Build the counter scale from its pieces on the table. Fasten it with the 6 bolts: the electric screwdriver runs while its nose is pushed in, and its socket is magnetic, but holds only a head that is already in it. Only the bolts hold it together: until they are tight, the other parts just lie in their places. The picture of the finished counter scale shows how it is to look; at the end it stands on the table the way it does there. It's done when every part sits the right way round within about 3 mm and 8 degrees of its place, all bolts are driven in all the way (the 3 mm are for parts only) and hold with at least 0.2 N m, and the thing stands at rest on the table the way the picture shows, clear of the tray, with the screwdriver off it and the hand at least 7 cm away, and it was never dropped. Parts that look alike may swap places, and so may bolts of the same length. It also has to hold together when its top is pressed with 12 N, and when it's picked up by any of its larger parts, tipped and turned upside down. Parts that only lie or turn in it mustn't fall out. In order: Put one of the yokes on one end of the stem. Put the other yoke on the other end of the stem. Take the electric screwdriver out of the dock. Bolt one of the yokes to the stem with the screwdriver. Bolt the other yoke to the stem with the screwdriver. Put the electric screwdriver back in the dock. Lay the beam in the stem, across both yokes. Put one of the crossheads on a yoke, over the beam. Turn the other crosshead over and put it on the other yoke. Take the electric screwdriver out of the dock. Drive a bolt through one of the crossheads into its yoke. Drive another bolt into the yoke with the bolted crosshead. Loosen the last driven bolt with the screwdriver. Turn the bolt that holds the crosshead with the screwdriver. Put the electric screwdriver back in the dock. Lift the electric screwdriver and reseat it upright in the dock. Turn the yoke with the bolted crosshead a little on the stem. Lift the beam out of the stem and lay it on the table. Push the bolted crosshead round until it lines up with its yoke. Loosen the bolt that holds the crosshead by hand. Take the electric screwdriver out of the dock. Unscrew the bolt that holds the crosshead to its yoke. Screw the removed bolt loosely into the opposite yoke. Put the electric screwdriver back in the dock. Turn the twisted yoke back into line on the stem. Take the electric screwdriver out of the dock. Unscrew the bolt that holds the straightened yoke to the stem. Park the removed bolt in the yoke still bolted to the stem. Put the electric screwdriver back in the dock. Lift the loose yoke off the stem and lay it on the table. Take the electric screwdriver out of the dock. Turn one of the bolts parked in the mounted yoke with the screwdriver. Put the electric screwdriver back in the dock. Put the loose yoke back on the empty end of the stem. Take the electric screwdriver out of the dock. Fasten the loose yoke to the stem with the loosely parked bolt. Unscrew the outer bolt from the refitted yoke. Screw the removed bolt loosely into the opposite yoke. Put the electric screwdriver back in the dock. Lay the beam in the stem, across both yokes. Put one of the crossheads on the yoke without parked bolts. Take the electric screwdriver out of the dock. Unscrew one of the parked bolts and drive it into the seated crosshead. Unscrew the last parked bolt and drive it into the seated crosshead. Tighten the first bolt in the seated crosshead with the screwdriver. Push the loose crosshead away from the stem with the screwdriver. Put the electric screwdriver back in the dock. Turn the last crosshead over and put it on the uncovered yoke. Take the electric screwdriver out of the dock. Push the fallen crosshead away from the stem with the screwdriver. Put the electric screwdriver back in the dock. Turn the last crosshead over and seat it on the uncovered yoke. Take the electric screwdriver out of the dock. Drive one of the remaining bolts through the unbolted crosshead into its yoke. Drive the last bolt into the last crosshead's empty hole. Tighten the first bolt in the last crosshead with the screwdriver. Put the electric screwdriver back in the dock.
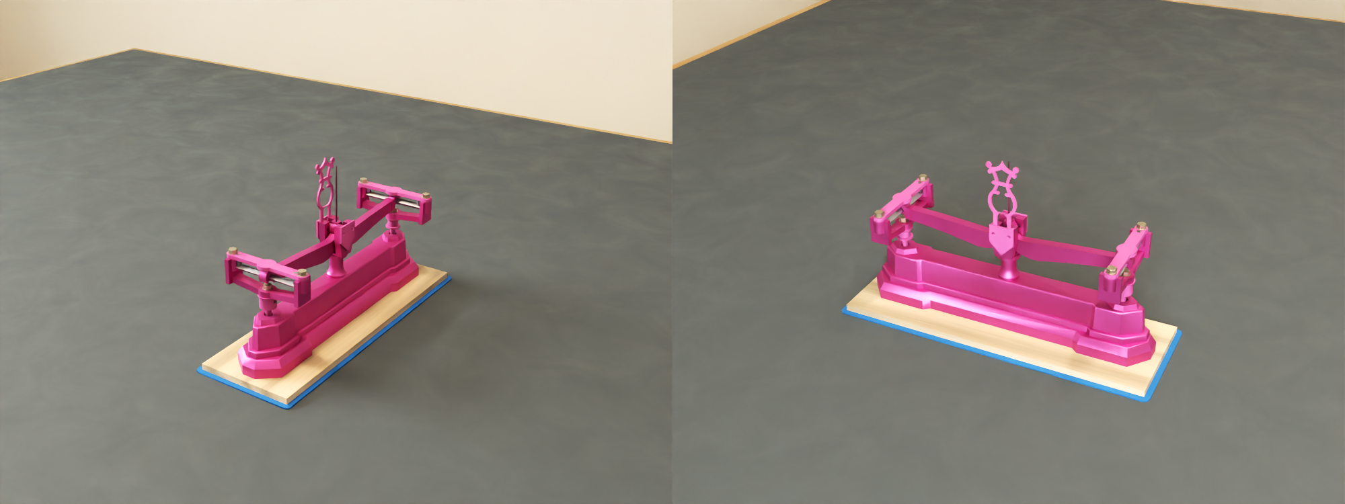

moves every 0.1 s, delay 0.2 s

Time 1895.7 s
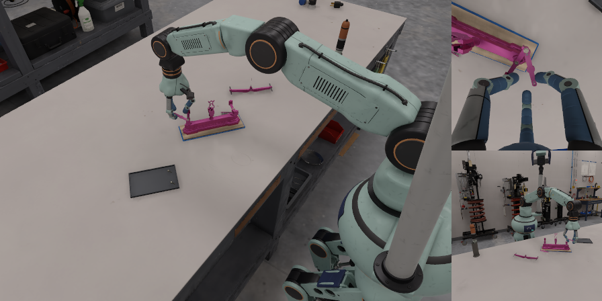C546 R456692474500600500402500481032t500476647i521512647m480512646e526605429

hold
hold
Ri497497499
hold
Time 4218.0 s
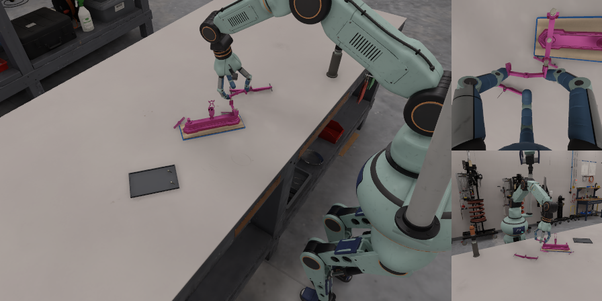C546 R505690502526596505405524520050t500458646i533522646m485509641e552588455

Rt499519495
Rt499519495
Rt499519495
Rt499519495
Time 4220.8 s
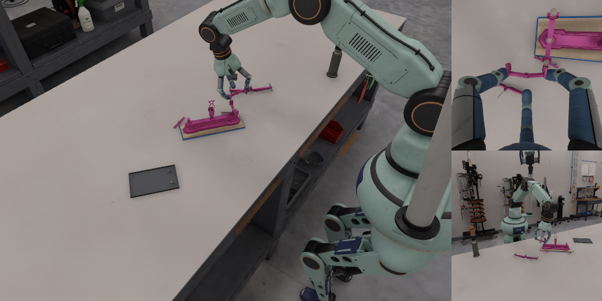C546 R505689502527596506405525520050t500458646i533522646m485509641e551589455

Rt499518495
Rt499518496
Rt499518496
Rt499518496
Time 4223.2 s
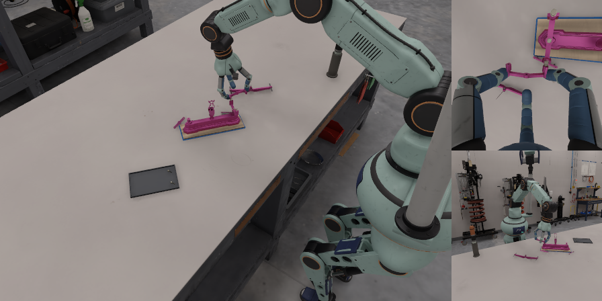C546 R505690502525597505405524520050t500458646i533522646m485509641e552588455

Rt499518495
R500500499501500499500t499518496
Rt499518496
Rt499518496
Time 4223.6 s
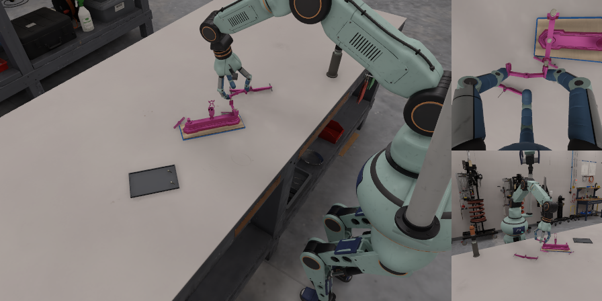C546 R505690502526596505405525520050t500458646i533522646m485509641e552588455

Rt499518495
Rt499518495
Rt499518495
Rt499518496
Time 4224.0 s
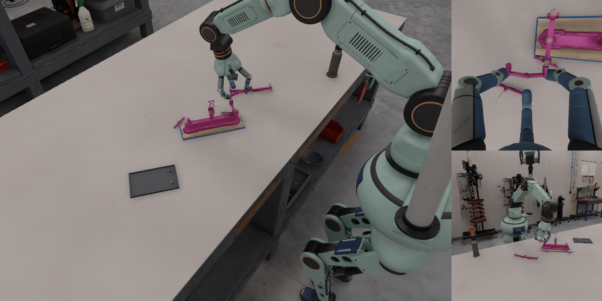C546 R505690502526596506405525521050t500458646i533522646m485509641e552588455

Rt499518496
Rt499518496
Rt499518495
Rt499518495
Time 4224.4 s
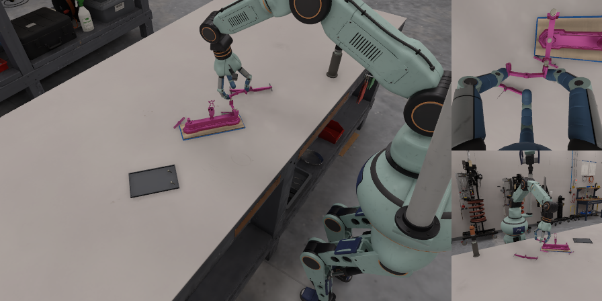C546 R505690502526596506405525521050t500458646i533522646m485509641e552588455

Rt499518495
Rt499518496
Rt499518496
Rt499518496
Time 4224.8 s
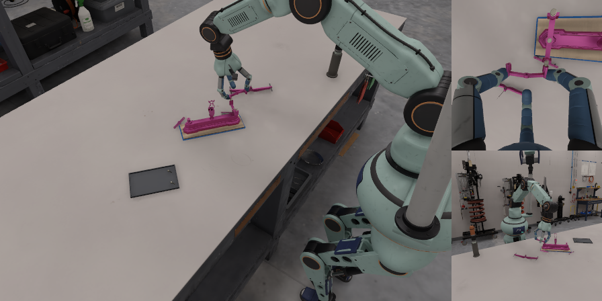C546 R505690502526596506405525521050t500458646i533522646m485509641e552588455

Rt499518495
Rt499518495
Rt499518495
Rt499518496
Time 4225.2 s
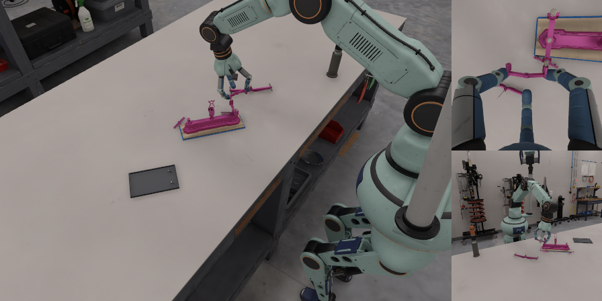C546 R505690502526596506405525521050t500458646i533522646m485509641e552588455

Rt499518496
Rt499518496
Rt499518495
Rt499518495
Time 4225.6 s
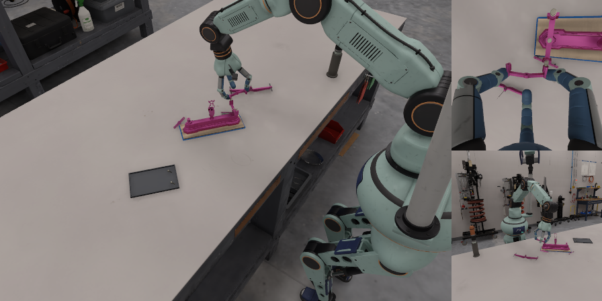C546 R505690502526596506405525521050t500458646i533522646m485509641e552588455

Rt499518495
Rt499518496
Rt499518496
Rt499518496
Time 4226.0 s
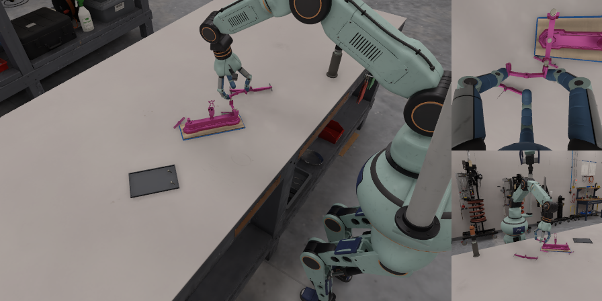C546 R505690502526596506405525521050t500458646i533522646m485509641e552588455

Rt499518495
Rt499518495
Rt499518495
Rt499518496
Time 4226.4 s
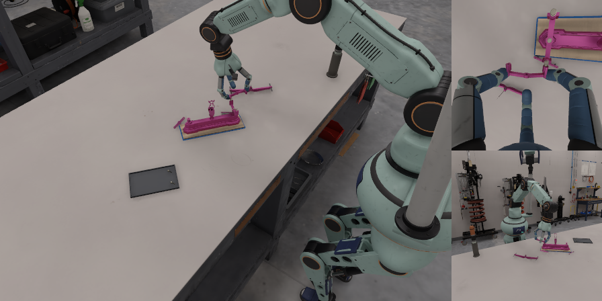C546 R505690502526596506405525521050t500458646i533522646m485509641e552588455

Rt499518496
Rt499518496
Rt499518495
Rt499518495
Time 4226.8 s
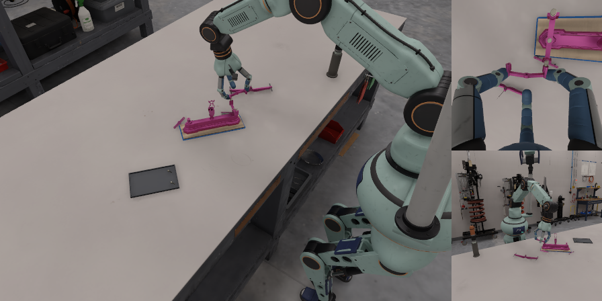C546 R505690502526596506405525521050t500458646i533522646m485509641e552588455

Rt499518495
Rt499518496
Rt499518496
Rt499518496
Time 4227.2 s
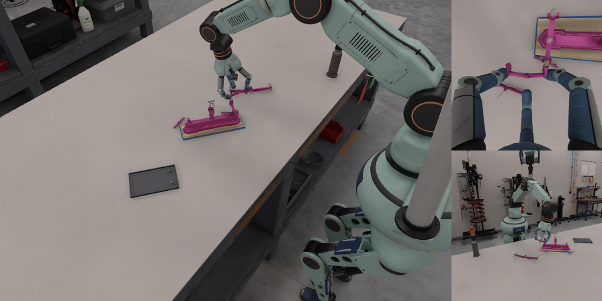C546 R505690502526596506405525521050t500458646i533522646m485509641e552588455

Rt499518495
Rt499518495
Rt499518495
Rt499518496
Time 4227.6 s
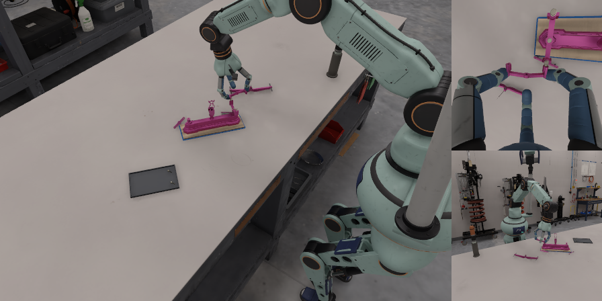C546 R505690502526596506405525521050t500458646i533522646m485509641e552588455

Rt499518496
Rt499518496
Rt499518495
Rt499518495
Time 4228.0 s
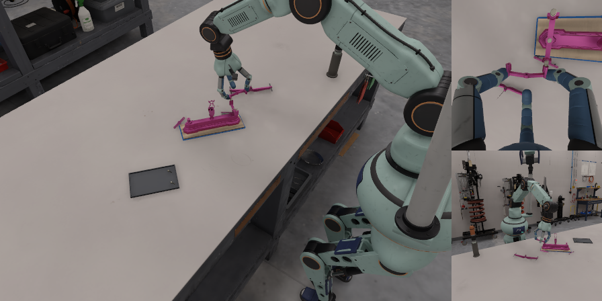C546 R505690502526596506405525521050t500458646i533522646m485509641e552588455

Rt499518495
Rt499518496
Rt499518496
Rt499518495
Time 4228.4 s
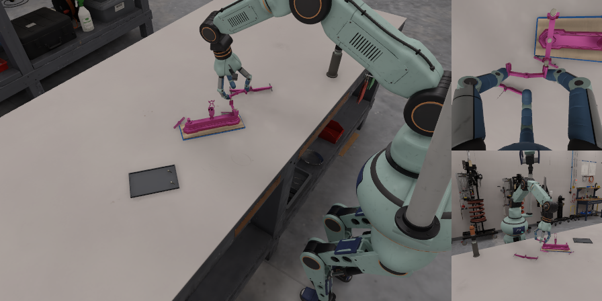C546 R505690502526596506405525521050t500458646i533522646m485509641e552588455

Rt499518495
Rt499518495
Rt499518496
Rt499518496
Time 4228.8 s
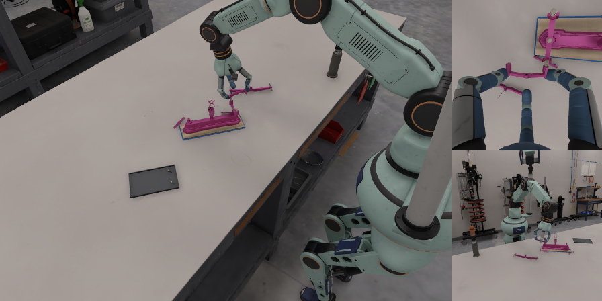C546 R505690502526596506405525521050t500458646i533522646m485509641e552588455

Rt499518496
Rt499518495
Rt499518495
Rt499518495
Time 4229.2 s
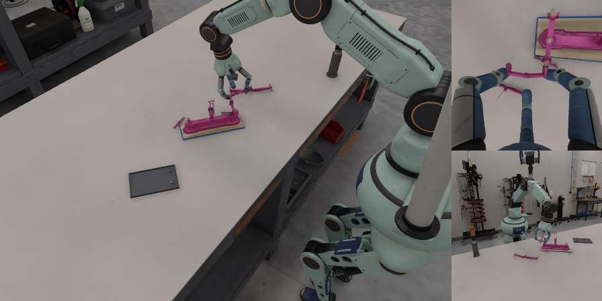C546 R505690502526596506405525521050t500458646i533522646m485509641e552588455

Rt499518496
Rt499518496
Rt499518496
Rt499518495
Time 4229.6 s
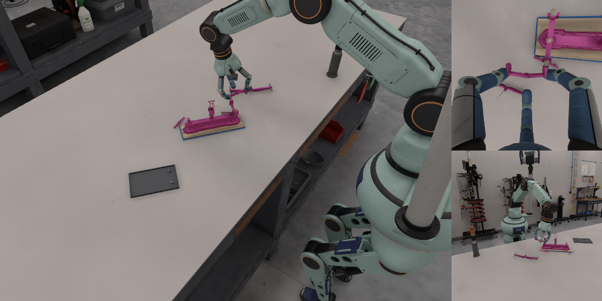C546 R505690502526596506405525521050t500458646i533522646m485509641e552588455

Rt499518495
Rt499518495
Rt499518496
Rt499518496
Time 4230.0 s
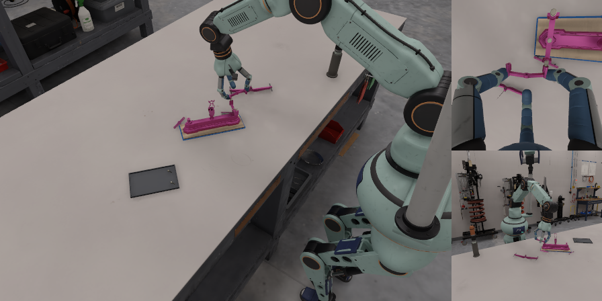C546 R505690502526596506405525521050t500458646i533522646m485509641e552588455

Rt499518495
Rt499518495
Rt499518495
Rt499518496
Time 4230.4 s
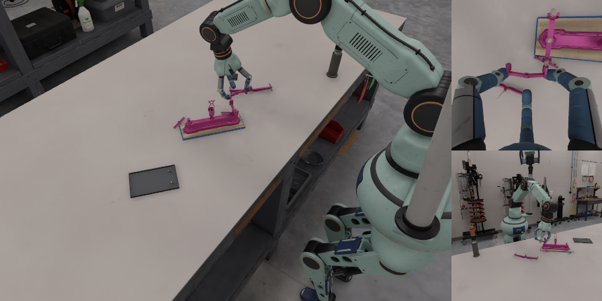C546 R505690502526596506405525521050t500458646i533522646m485509641e552588455

Rt499518496
Rt499518496
Rt499518495
Rt499518495
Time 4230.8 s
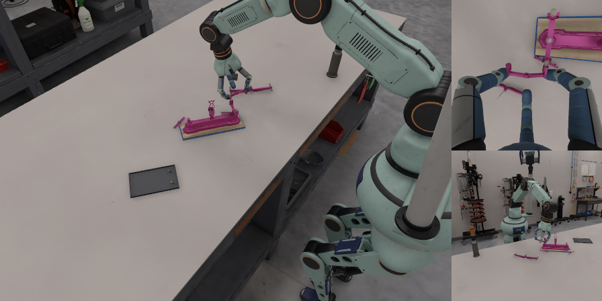C546 R505690502526596506405525521050t500458646i533522646m485509641e552588455

Rt499518495
Rt499518496
Rt499518496
Rt499518496
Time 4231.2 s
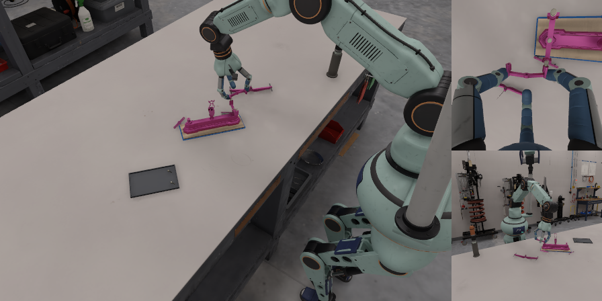C546 R505690502526596506405525521050t500458646i534522646m485509641e552588455

Rt499518495
Rt499518495
Rt499518495
Rt499518496
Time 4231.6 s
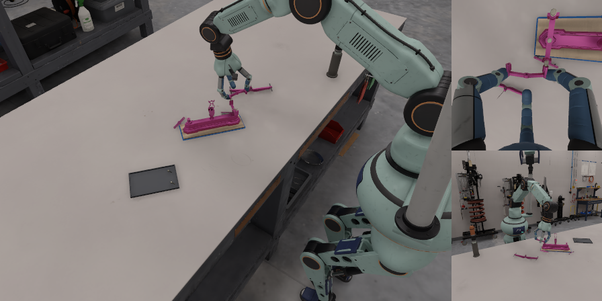C546 R505690502526596506405525521050t500458646i533522646m485509641e552588455

Rt499518496
Rt499518496
Rt499518495
Rt499518495
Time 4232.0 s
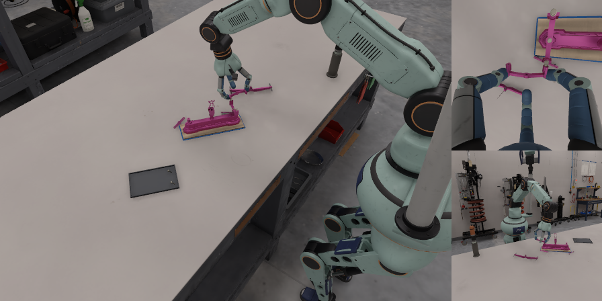C546 R505690502526596506405525521050t500458646i534522646m485509641e552588455

Rt499518495
Rt499518496
Rt499518496
Rt499518496
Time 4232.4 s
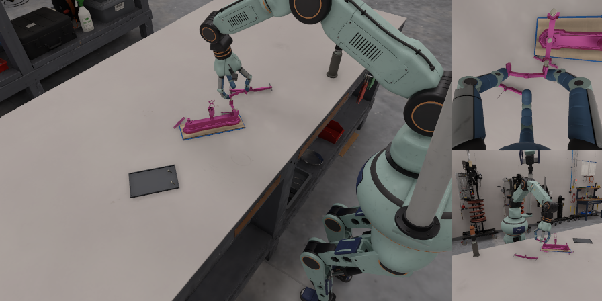C546 R505690502526596506405525521050t500458646i534522646m485509641e552588455

Rt499518495
Rt499518495
Rt499518495
Rt499518496
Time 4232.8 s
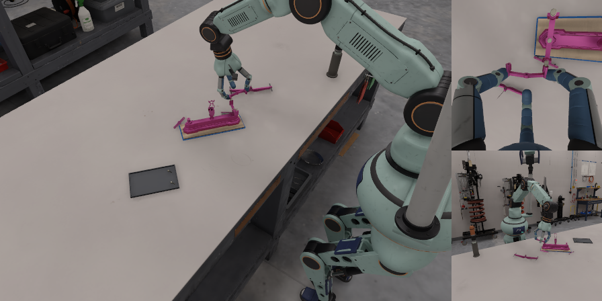C546 R505690502526596506405525521050t500458646i534522646m485509641e552588455

Rt499518496
Rt499518496
Rt499518495
Rt499518495
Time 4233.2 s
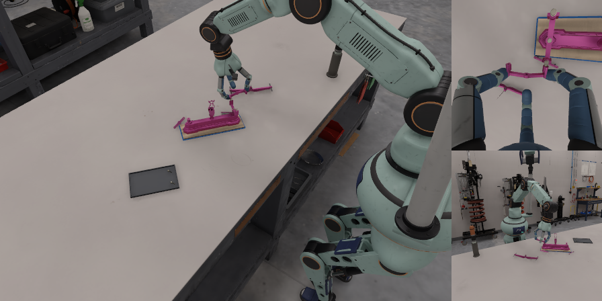C546 R505690502526596506405525521050t500458646i534522646m485509641e552588455

Rt499518495
Rt499518496
Rt499518496
Rt499518496
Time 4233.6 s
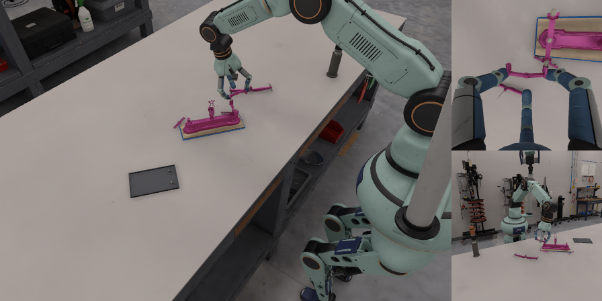C546 R505690502526596506405525521050t500458646i534522646m485509641e552588455

Rt499518495
Rt499518495
Rt499518495
Rt499518496
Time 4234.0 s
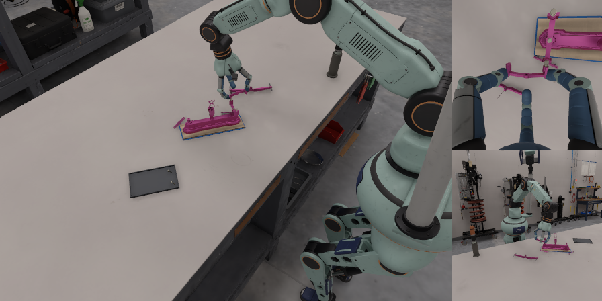C546 R505690502526596506405525521050t500458646i534522646m485509641e552588455

Rt499518496
Rt499518495
Rt499518495
Rt499518495
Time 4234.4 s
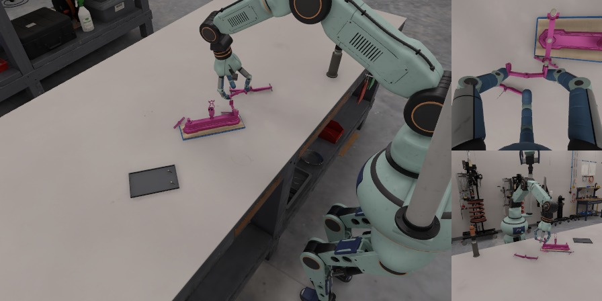C546 R505690502526596506405525520050t500458646i534522646m485509641e552588455

Rt499518496
Rt499518496
Rt499518495
Rt499518495
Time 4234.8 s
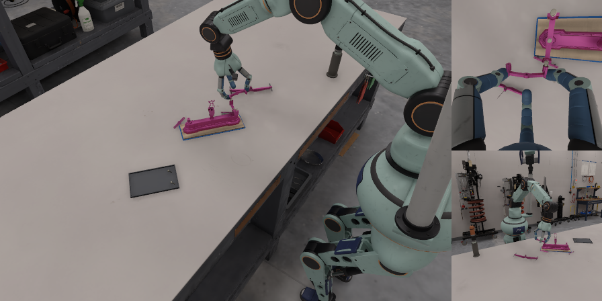C546 R505690502526596506405525520050t500458646i534522646m485509641e552588455

Rt499518495
Rt499518496
Rt499518496
Rt499518495
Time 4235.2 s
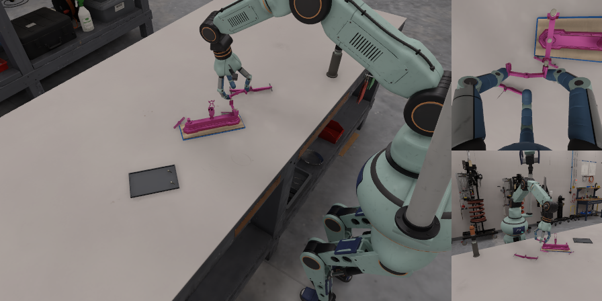C546 R505690502526596506405525520050t500458646i534522646m485509641e552588455

Rt499518495
Rt499518495
Rt499518495
Rt499518496
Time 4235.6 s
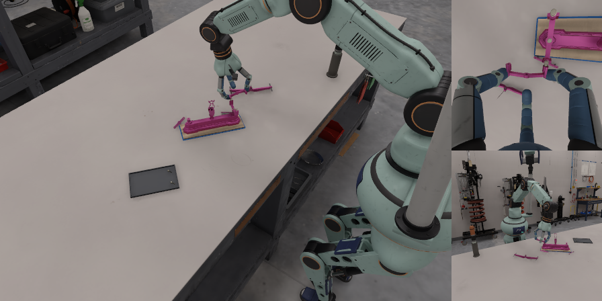C546 R505690502526596506405525520050t500458646i534522646m485509641e552588455

Rt499518496
Rt499518495
R500500499499500500500t499518495
R500500499499500501500t499518495
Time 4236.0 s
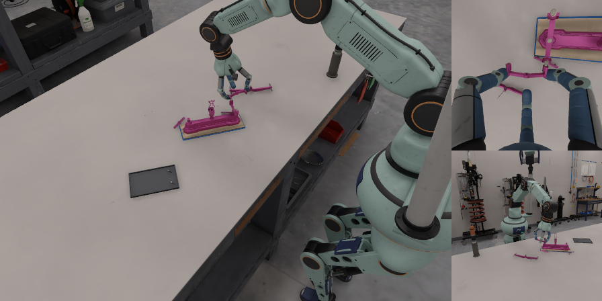C546 R505690502526596506405525520050t500458646i534522646m485509641e552588455

R500500500499500502500t499518495
R500500500499500502500t499518496
R500501499500500502500t499518496
R500501499500500502500t499518495
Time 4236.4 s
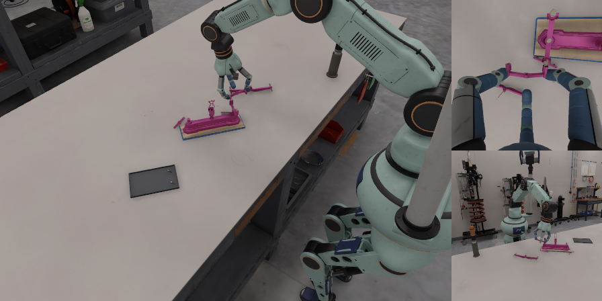C546 R505690502524597504405523520050t500458646i534522647m485509641e552588455

Rt499518495
Rt499518495
Rt499518496
Rt499518496
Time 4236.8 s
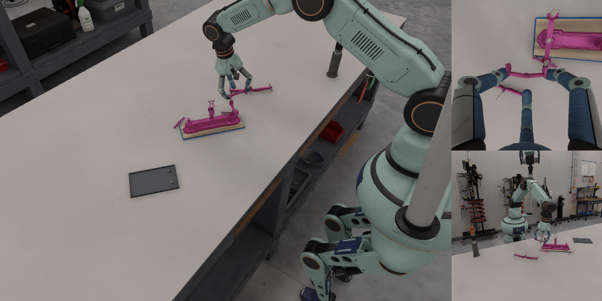C546 R505690502523597504404521520050t500458646i534522647m485509641e553587455

Rt499518496
Rt499518495
Rt499518495
Rt499518495
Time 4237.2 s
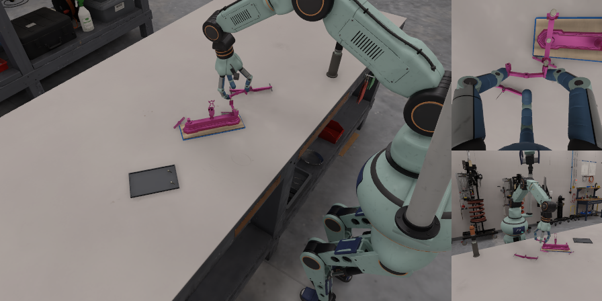C546 R505690502523597504404521520050t500458646i534522647m485509641e553587455

Rt499518496
Rt499518496
Rt499518496
Rt499518495
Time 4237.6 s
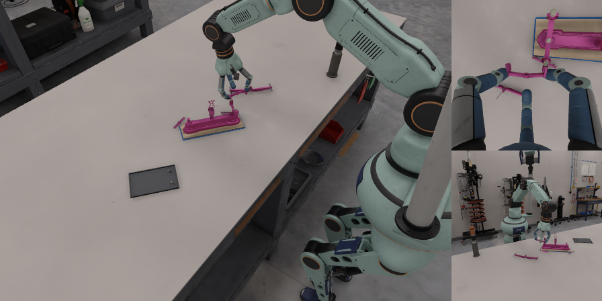C546 R505690502523597504404521520050t500458646i534522647m485509641e553587455

Rt499518495
Rt499518496
Rt499518496
Rt499518496
